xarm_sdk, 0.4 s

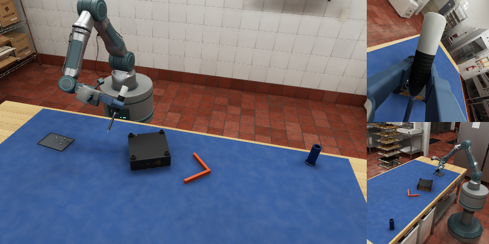R 499 205 221, -7 95 -31, 80 24 55, 26. Base. Camera 1429 695 884, -79 -17 -59, -23 97 3
arm.set_servo_cartesian([498.9, 204.7, 220.9, 119.7, -50.9, 160.5])
arm.set_gripper_position(247)
base.move(0.0, 0.0, 0.0)

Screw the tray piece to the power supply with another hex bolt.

arm.set_servo_cartesian([518.5, 291.3, 236.0, 116.6, -65.8, 158.3])
arm.set_gripper_position(0)
base.move(0.0, -0.1, 0.0)
